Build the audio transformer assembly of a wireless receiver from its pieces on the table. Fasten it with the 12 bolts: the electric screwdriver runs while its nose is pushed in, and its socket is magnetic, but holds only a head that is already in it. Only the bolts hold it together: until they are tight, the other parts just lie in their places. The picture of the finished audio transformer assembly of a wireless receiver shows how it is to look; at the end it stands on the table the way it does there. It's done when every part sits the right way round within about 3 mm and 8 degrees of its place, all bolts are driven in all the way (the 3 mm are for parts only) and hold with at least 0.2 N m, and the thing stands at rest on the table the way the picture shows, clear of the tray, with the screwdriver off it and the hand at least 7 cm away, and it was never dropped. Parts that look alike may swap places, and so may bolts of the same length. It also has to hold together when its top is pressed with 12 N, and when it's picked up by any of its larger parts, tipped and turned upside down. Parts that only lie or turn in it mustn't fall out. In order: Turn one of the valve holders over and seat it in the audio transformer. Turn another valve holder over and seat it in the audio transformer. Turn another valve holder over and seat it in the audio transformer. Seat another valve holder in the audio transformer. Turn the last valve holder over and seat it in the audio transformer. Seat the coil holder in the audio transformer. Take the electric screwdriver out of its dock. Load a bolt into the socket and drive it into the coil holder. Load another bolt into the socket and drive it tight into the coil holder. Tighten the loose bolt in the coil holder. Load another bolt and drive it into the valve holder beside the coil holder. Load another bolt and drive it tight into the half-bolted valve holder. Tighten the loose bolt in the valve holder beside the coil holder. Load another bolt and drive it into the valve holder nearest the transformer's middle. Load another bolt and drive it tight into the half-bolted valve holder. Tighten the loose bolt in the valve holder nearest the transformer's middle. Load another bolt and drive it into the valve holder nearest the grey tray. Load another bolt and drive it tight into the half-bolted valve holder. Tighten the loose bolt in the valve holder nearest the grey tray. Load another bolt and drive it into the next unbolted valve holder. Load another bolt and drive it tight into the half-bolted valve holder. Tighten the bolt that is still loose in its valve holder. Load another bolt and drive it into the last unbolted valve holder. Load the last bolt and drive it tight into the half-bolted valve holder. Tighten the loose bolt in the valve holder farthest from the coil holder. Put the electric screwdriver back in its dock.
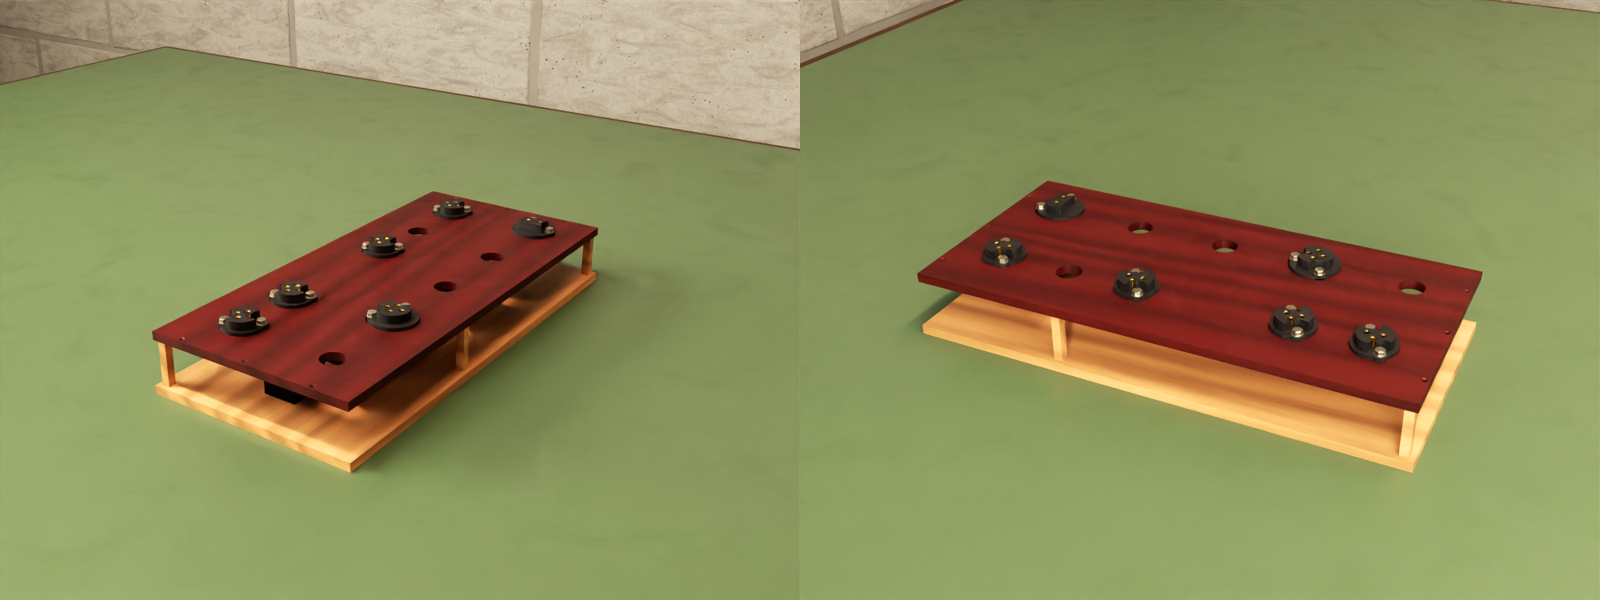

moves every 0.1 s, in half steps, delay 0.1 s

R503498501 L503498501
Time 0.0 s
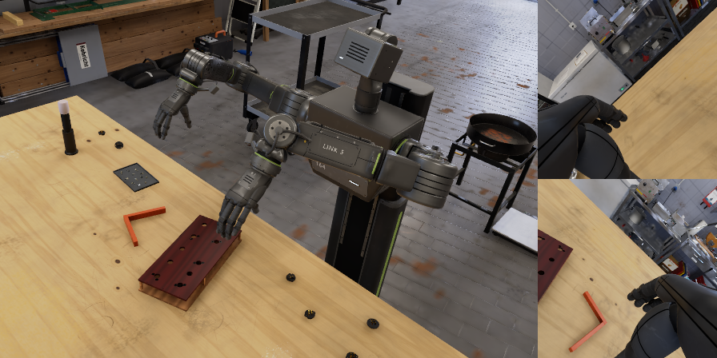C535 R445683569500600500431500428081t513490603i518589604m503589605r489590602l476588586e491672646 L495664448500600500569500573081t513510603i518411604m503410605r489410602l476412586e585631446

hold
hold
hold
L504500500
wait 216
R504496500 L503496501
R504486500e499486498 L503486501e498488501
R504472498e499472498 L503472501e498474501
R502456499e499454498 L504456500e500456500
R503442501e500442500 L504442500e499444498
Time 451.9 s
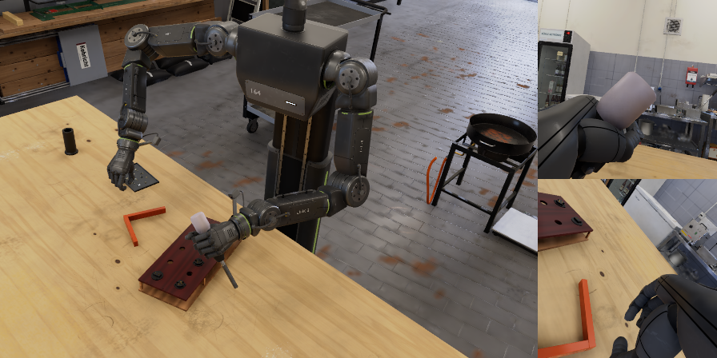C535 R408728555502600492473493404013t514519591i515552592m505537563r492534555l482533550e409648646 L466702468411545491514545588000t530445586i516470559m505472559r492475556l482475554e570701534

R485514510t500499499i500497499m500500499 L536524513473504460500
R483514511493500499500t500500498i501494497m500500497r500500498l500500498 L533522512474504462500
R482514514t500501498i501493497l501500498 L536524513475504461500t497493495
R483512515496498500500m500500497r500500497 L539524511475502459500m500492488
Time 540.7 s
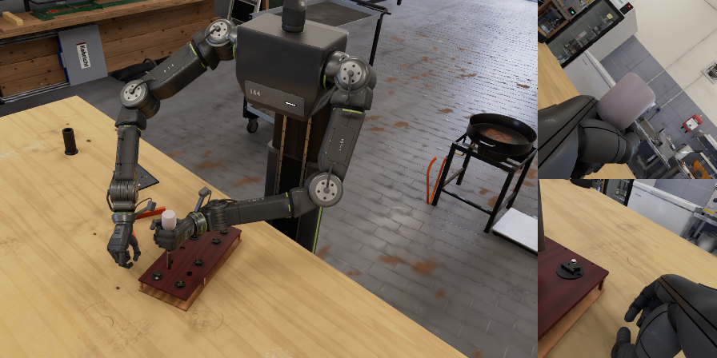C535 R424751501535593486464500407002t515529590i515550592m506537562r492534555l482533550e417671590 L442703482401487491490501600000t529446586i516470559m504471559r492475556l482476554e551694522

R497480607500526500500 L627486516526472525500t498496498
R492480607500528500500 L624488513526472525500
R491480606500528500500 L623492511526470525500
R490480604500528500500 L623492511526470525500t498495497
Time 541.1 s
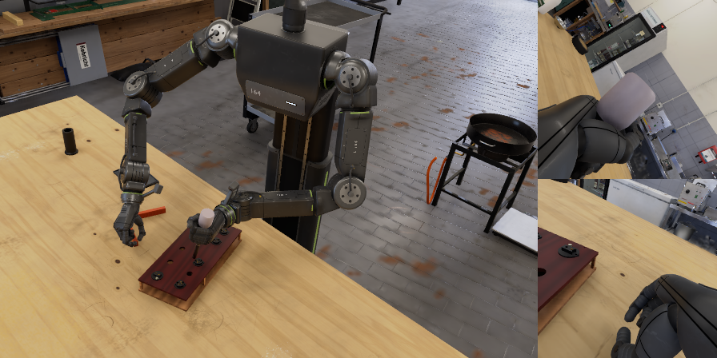C535 R423747518532593481450500413002t515529590i515550592m506537562r492534555l482533550e414673612 L464701484407477472476484596000t529446586i516470559m505471559r492475556l482476554e568699528

R492482603500526500500 L625492512526470525500m500491490
R494484602500526500500 L624492515526472525500
R492488603500526500500 L626494518526472525500m499491490r500490488
R490492604500528500500 L628500517526470525500
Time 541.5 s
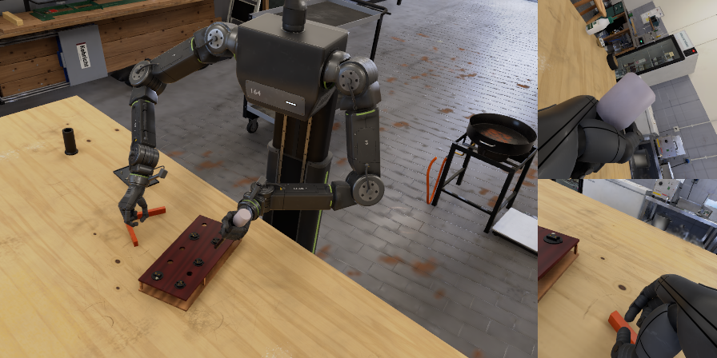C535 R422744535529593476437499422002t515529590i515550592m506537562r492534555l482533550e415672630 L485700486416471454464465587000t529446586i516470559m505471559r492475556l482476554e582700536

R489494602500528500500 L626514514525470523500t498495496
R488498603500528500500e508460572 L624528509525472523500
R489504605500528500500 L618544507524472521500
R490510607502528499500 L616556508524472521500
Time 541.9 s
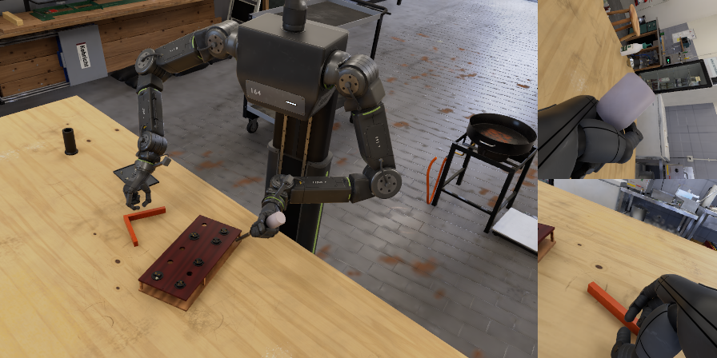C535 R419743552525593471425499433002t515529590i515550592m506537562r492534555l482533550e417667644 L506703487429469437457448574000t529445585i516470559m505471559r493475556l482476554e596698544

R492514607502528499500 L616562510524472521500i502491487m500492489e554482558
R493516609500528500500 L616562512524472521500r499490488
R495516608500526500500 L616558512524474521500t499497499
R494516607500526500500 L616554510524474521500t500499500
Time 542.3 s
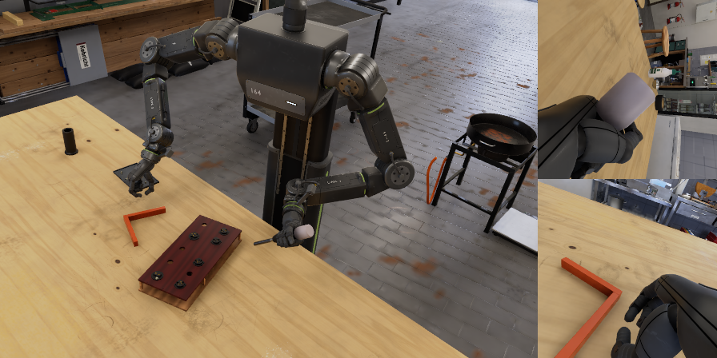C535 R418746570520592468416500446002t515529590i515550592m506537562r492534555l482533550e419660654 L526713488443471423454433559000t529445585i517470559m505471559r493475556l482476554e606695552

R492514603501528502500e508462534 L611554510524472521500l501491484
R489514602501528502500 L609554511524472521500t499499500
R489514602503528501500 L609554511526472520500r498490488
R490516604502528499500 L611552510526474520500l500491484
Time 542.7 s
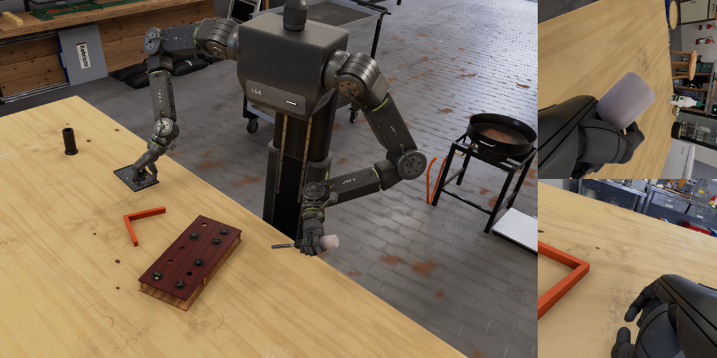C535 R416748588515592465408499460002t515529590i515550592m506537562r492534555l482533550e420653660 L545722490458476412456421542000t530447586i517470559m505471559r493475555l483476554e615689557

R495516599500526500500 L609550511524474521500
R497516591500524500500 L599546512523476518500t499498499
R496512572501518502500 L578538512518480513500
R496506549501514502500 L554528508514486509500
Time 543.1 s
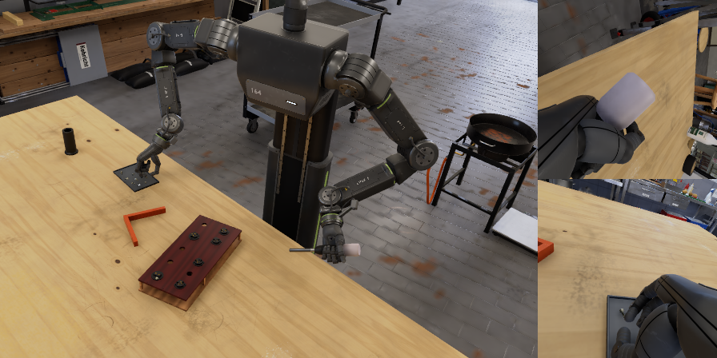C535 R415751604510592463403500474002t515529590i515550592m506537562r492534555l482533550e422649665 L562731492473485405461412526000t530447587i517470559m505471559r492475555l482476554e622683560

R496502527
hold
R499500503 Lm499491490
hold
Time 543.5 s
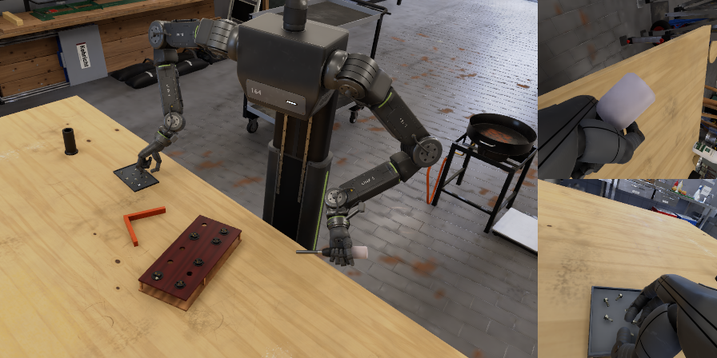C535 R414751608508593463402499478002t515529590i515550592m506537562r492534555l482533550e423648666 L567734492478488403463410520000t530447587i517470559m505471559r492475555l482476554e624680561

Ll499491485
L500500500501500502500
Lr499490489
Li501491487
L502500499503500501500
hold
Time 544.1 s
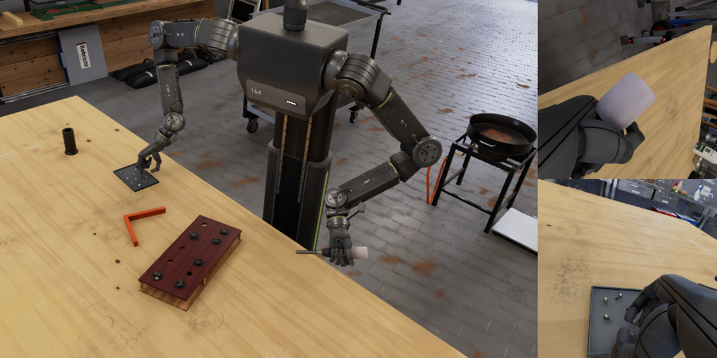C535 R414751608508593463402499478002t515529590i515550592m506537562r492534555l482533550e424648666 L567734492478487403463409520000t530447587i517470559m504471559r492475556l482476554e624681561

hold
Lm500491490r500490488
L501498502
hold
Ll500491484
hold
hold
hold
Lm500492489r499491488
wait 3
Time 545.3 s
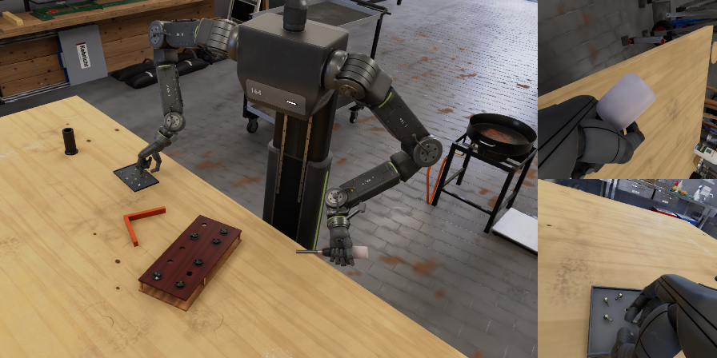C535 R414751608508593463402499478002t515529590i515550592m506537562r492534555l482533550e424648666 L568734492478488403463409520000t529447586i516470559m505471559r492475555l482476554e625680561

hold
Lt498497498r498490488
Li501490488
hold
Lt499498499
hold
R498502496
R495506489502498499500 Lt499497498
R491512478502496499500 Lr499490488
R488516468502494499500
R487518466 Lm500491490
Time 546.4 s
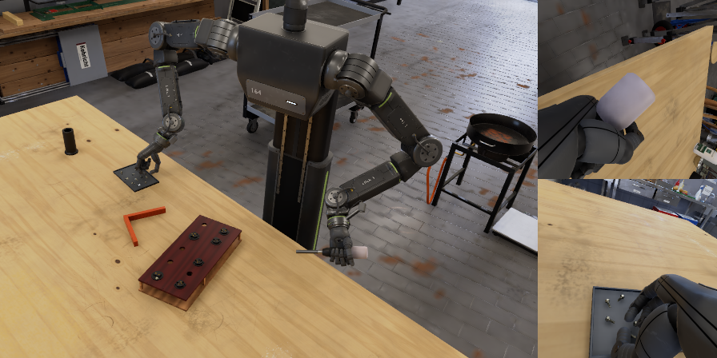C535 R413752607508593464403500477002t515529590i515550592m506537562r492534555l482533550e424649666 L568734492478488403463409520000t529446586i516470559m505471559r492475555l482476554e625680561

R490520476 Lt499496498
R495518487
R497516495
R499512498t500504500i501495500
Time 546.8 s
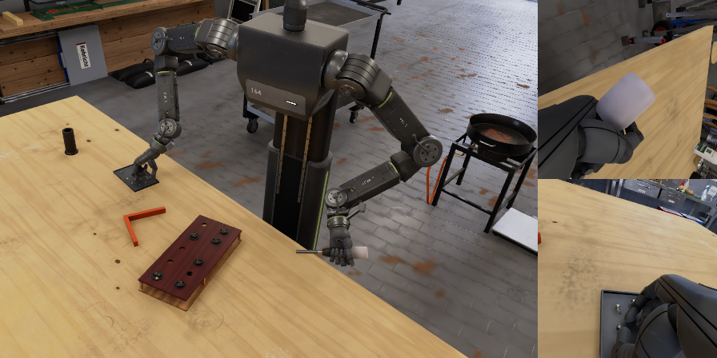C535 R412756602509593464403500476002t515529590i515550592m506537562r492534555l482533550e426654666 L567734492478488403463409519000t529446586i516470559m505471559r492475555l482476554e625680561

R498510501 Lr500490488
R501508502t500504500i501495500
Rt500503500i500495499 Lt498496497i502491487
R501502502t500503500
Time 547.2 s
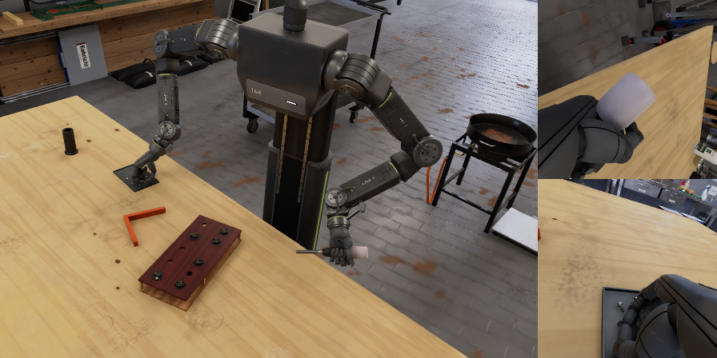C535 R411758602509593464403500475000t515532590i516546592m506537562r492534555l482533550e427656666 L568734492478488403463409519000t529446586i516470559m505471559r493475556l482476554e625680561

Rt500498500i499500500
Rt500500499i500498499m500500499l500500499 Lt499498499
Rm500500498r500500498l500501498 Lt500499500
Rt500501500 Lr499490488
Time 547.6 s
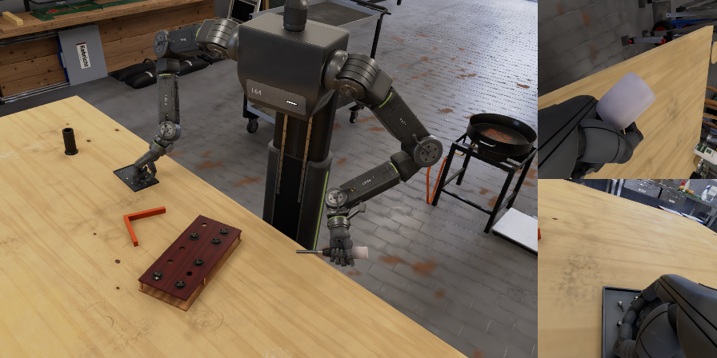C535 R411758602509593464403500475000t515533590i516544591m506537562r492534555l482533550e427656666 L568734492478488403463409519000t529446585i517470559m505471559r493475556l482476554e625680561

Rm500500498
Rr500500499
Rl500500499 Lr498490488
hold
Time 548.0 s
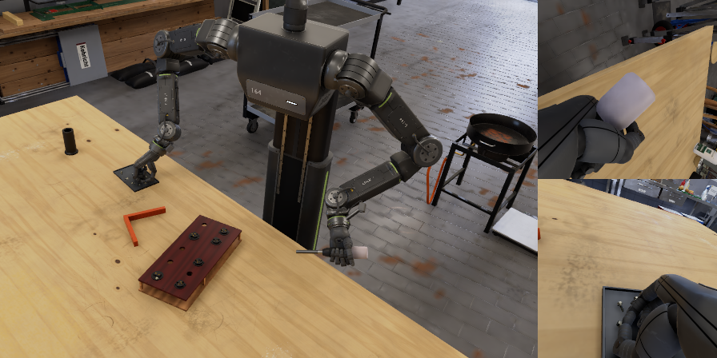C535 R411758602509593464403500475000t515533590i516544591m506537559r492534553l482533547e427656666 L568734492478488403463409520000t530447586i517470559m505471559r492475555l482476554e625680561

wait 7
Lm499492489
hold
hold
Lr499490488
R501500502
R501496502
R500490500e487486496
R500486500 Li501491488
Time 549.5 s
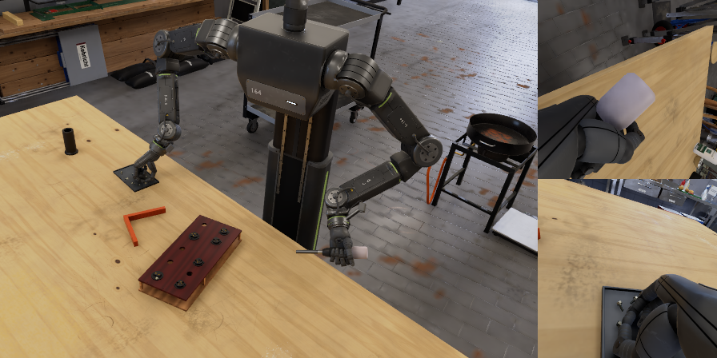C535 R411757602509593464403500475000t515533590i516544592m506537559r492534553l482533547e427656666 L568734492478488403463409520000t530447586i517470559m504471559r492475555l482476554e625680561

R500480500
R500476500
R500474500 Lm500491490r500490489l500492483
R499478498 Lt498498499
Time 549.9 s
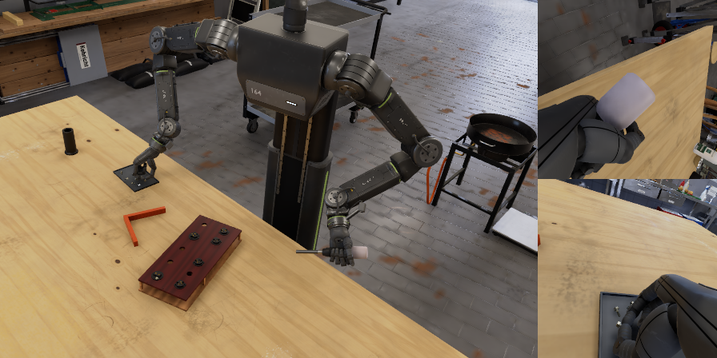C535 R411755603509593464403500476000t515532590i516544592m506537559r492534553l482533547e424653665 L568734492478488403463409520000t530447586i517470559m504471559r492475555l482476554e625680561

R500486500t499502499
Lt498497498
Lt499498499
Rt500502499
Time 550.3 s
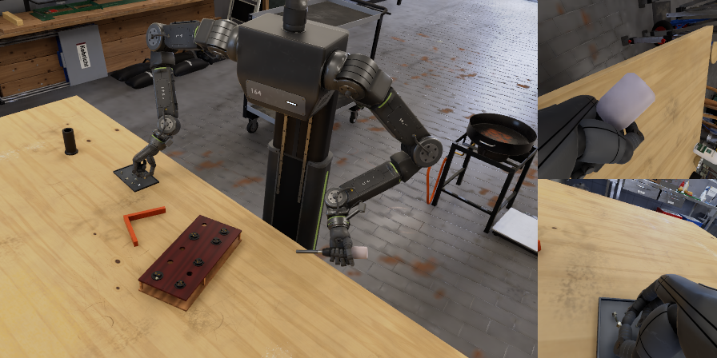C535 R411752602509593464403500475000t514533590i516544592m506537559r492534553l482533547e422650664 L568734492478488403463409520000t529447586i517470559m505471559r493475556l482476554e625680561

Lr499490488
Ll500491484
hold
hold
Lr498491488
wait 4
Rt501502499
hold
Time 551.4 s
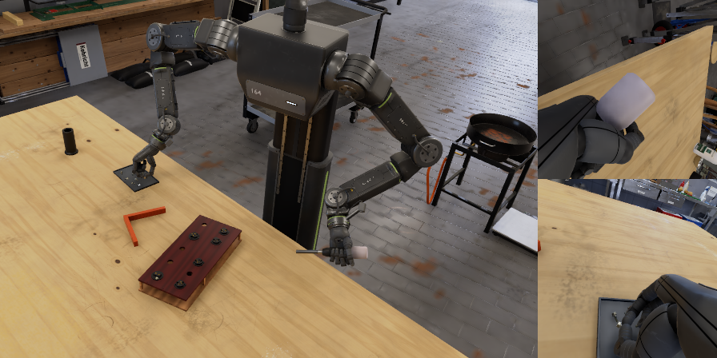C535 R411752602509593464403500475000t514533590i516544592m506537559r492534553l482533547e422650664 L568734492478488403463409520000t530447586i517470559m504471559r492475555l482476554e625680561

hold
hold
hold
Lr500490489
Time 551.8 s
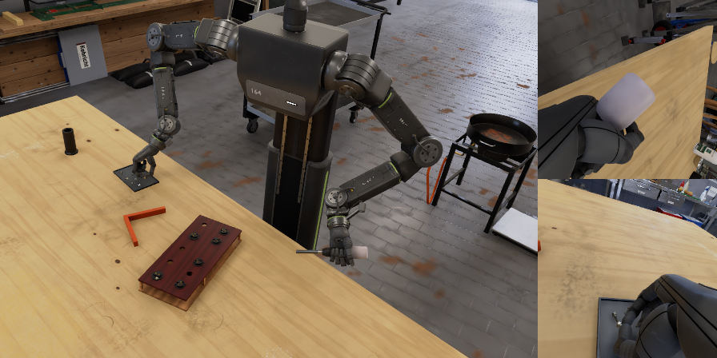C535 R411752602509593464403500475000t515533590i516544592m506537559r492534553l482533547e422650664 L568734492478488403463409520000t530447586i517470559m504471559r492475555l482476554e625680561

hold
hold
Lm500492489
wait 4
Lr498490488
R502498499
R511498495498500496500m500500499r500501499 L499500498
R522498486499504494500 L496504497
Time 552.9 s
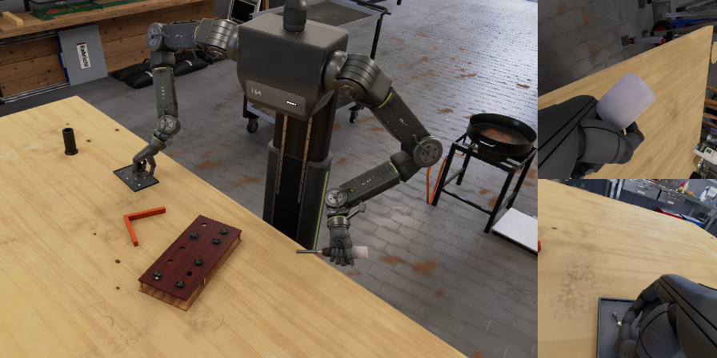C535 R411752602509593464403500476000t515533590i516544592m506537559r492534553l482533547e422650664 L568734492478488403463409520000t530447586i517470559m505471559r492475556l482476554e625680561

R544498473498508487500 L493508499m500491490
R568498458495512482500 L491512500
R587496446493516474500 L489516501
R597494439494516471500e525548501 L489520501
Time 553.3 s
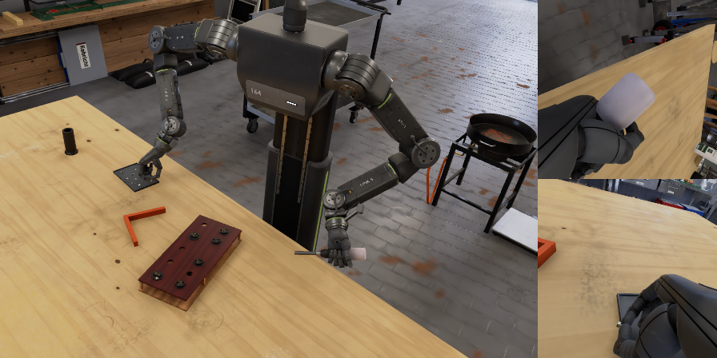C535 R419752597514591462402507480000t515533590i516544592m506537558r492535552l482533547e424652665 L566735492478488403463409520000t530447586i517470559m505471559r492475556l482476554e624682561

R602492432493514470500 L487522502r499490488
R607492427493508472500 L487522500
R607492423493502472500e533564485 L485520501
R604494422491496473500 L489518501
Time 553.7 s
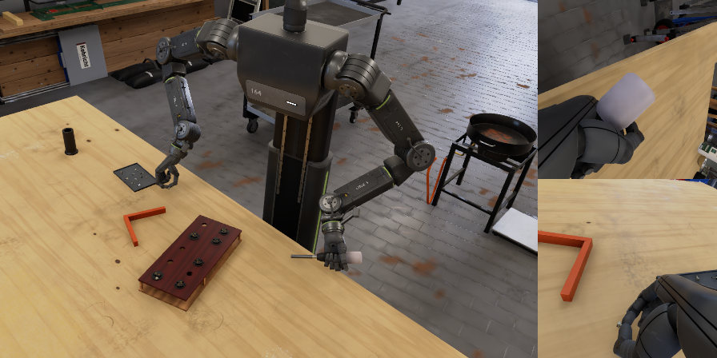C535 R435751587524587458403521487000t515533590i516544592m506537558r492535552l482533547e429662665 L564739492478488403463409520000t530447586i517470559m505471559r492475556l482476554e621685562

R601494421491492473500 L492514502
R600494424490490476500 L494510501
R598488425491486478500e526560467 L494504501
R594478425490484480500 L496502500
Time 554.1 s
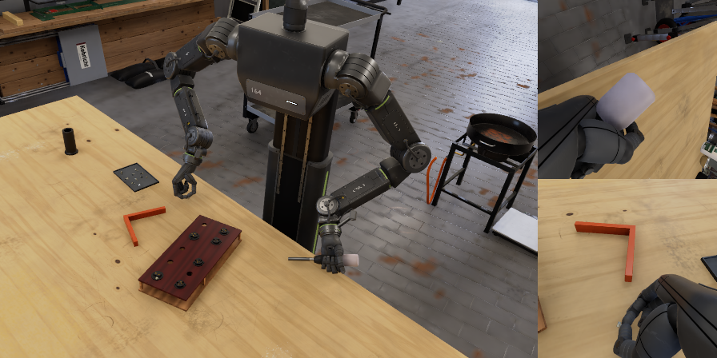C535 R455749572540580454408536482000t515533590i516544592m506537558r492535552l482533547e435673661 L562741492478488403463409520000t530447586i517470559m505471559r492475556l482476554e618686562

R591468424491478482500 L496502502
R590460427490474485500 L496502502
R591452428491472487500e509544448 L496502502r500490488
R590450429490470489500 L496500502
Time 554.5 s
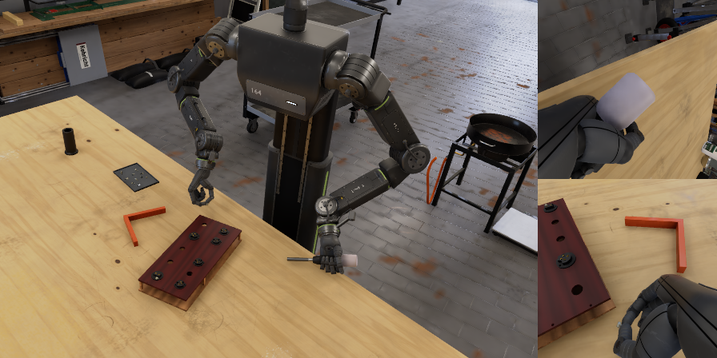C535 R471744560553573456415543470000t515533590i516544592m506537558r492535552l482533547e439682654 L562742493478488403463409519000t530447586i517470559m505471559r492475556l482476554e618687562

R590452429491468491500 L496500502
R590462427490466494500 L496502502
R588474430491464500500e522548421 L496502502
R586490436489462505500 L496504502l500491485
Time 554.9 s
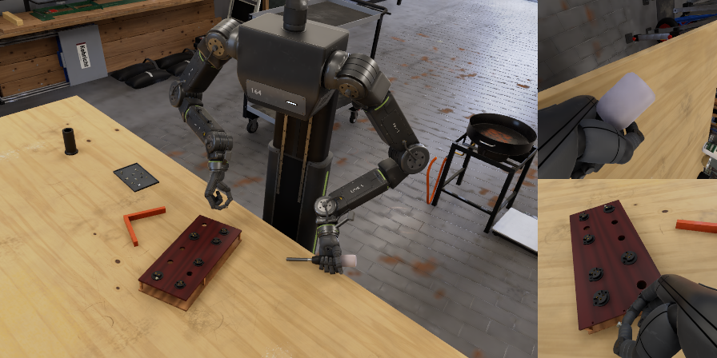C535 R485737549562568462423545455000t515533590i516544592m506537558r492535552l482533547e442690644 L561742493478488403463409519000t530447586i517470559m505471559r493475556l482476554e617688562

R583502439489460510500 L496502500r499490488
R582510440489458513500e523532418 L496502500
R578516442488458515500 L496502500
R575518444489458517500 L496502502r498491488
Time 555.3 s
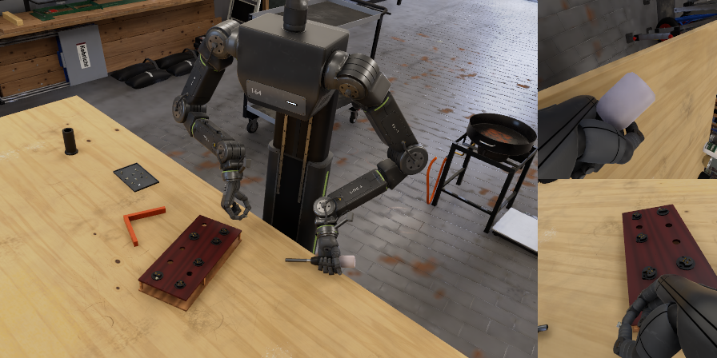C535 R501736537567570474435537433000t515533590i516544592m506537558r492535552l482533547e447698631 L561743493478488403463409519000t530447586i517470559m505471559r493475556l482476554e616688562

R566524448489460522500 L495502503
R559528452490464525500e522514421 L496502505
R550532457490466528500 Li501491487
R543534460489468531500 L497500504m499492489
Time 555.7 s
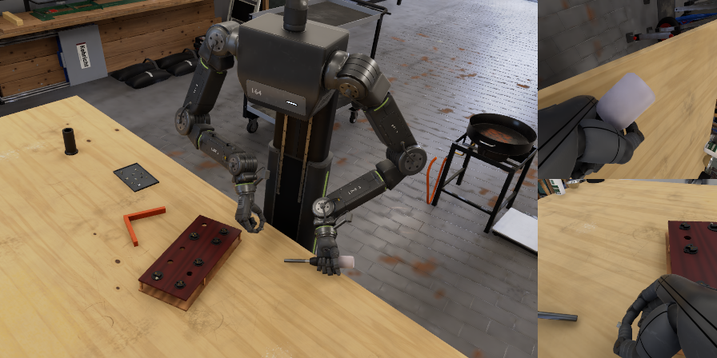C535 R513741528562577484448525418000t515533590i516544592m506537558r492535552l482533547e451701617 L560744493478488403463409519000t530447586i517470559m505471559r492475555l482476554e616689562

R538536460488470533500 L496500502
R536538461488470533500 L496500502
R537536463488470533500 L497500504
R537536467489472531500
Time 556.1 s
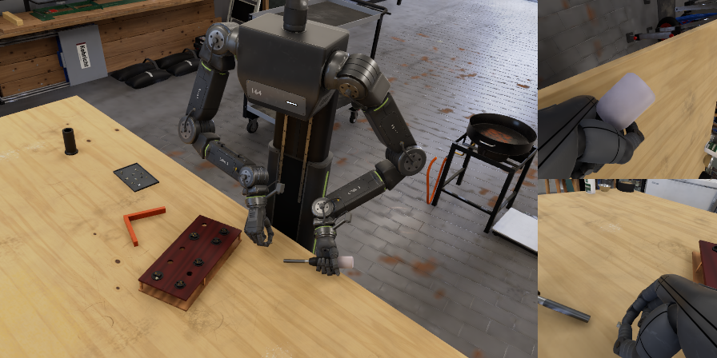C535 R519748521549586489461511409000t515533590i516544592m506537558r492535552l482533547e456702606 L559744493478488403463409519000t530447586i516470559m504471559r492475555l482476554e615689563

R532536475490478525500 L497500504t499497498
R524534481494484519500 Lm500491490r500490488
R515532490497490511500
R507528496498494505500 L496500502t498496498
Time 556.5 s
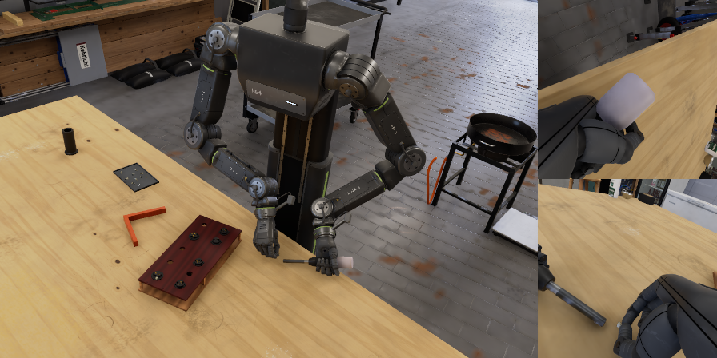C535 R524754517537592491472501404000t515533590i516544592m506537558r492535552l482533547e461702598 L559744493478488403463409519000t530446586i516470559m504471559r493475555l482476554e615689563

R503524501e504500494
R499520503
L499500503t499498499
R499506503 Lt500499499i502491488
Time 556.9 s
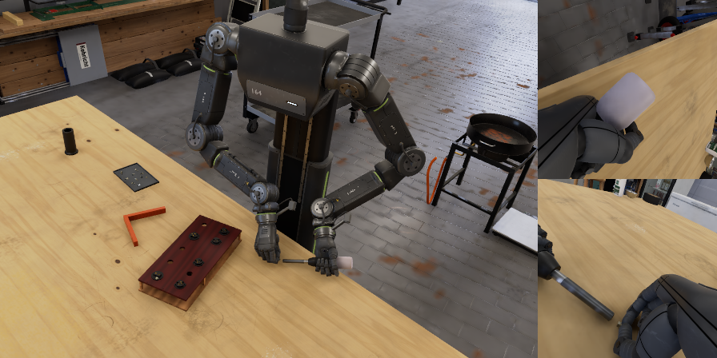C535 R525758516536593491474501403000t515533590i516544591m506537558r492535552l482533547e463702597 L559745493478488403464409519000t529446586i516470559m504471559r493475555l482476554e615690563

R499504503 L500500504
Lr499490488
hold
hold
L498498501499500498500
Lr498490488
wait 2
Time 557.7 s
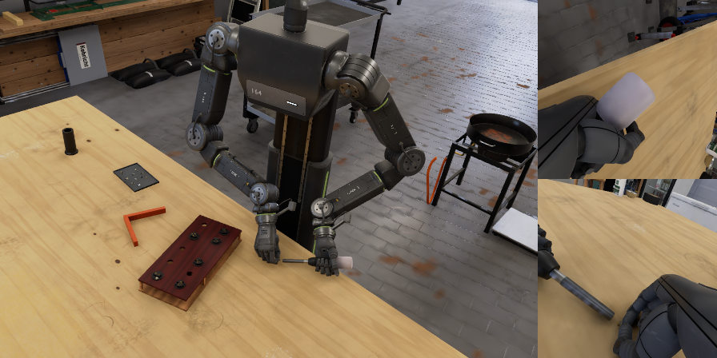C535 R525758516536593491474500403000t515533590i516544591m506537558r492535552l482533547e463702596 L559745493478488403464409519000t530447586i517470559m505471559r493475556l482476554e615690563

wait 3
L499500503
hold
hold
Li501491488
hold
hold
Lr499490489
hold
Rt500503499i500497500l501500499 Ll499492484
Rt500504499i500497499m500500498r500500498 L496496502
Rl500501498 L493496504
Ri501497499m500500497r500500498 L491496505m500492489
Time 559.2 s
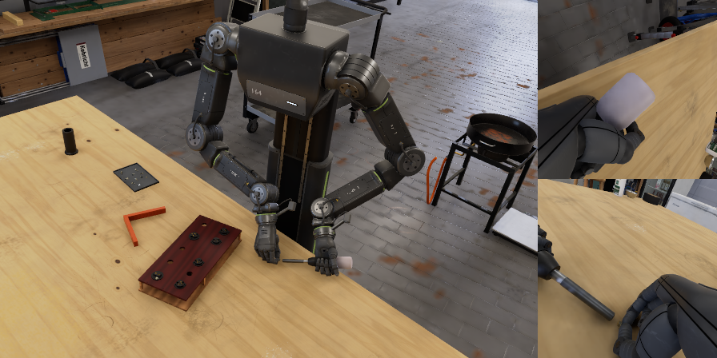C535 R525758516536593491474500403000t515533590i516543591m506537557r492535551l482534546e463702596 L559745493478488403464409519000t530447586i517470559m505471559r492475556l482476554e615690563

Rr500501498l500501498 L488500504
L488500504
Rt500504498m500500499 L490500503l500491484
L490500503
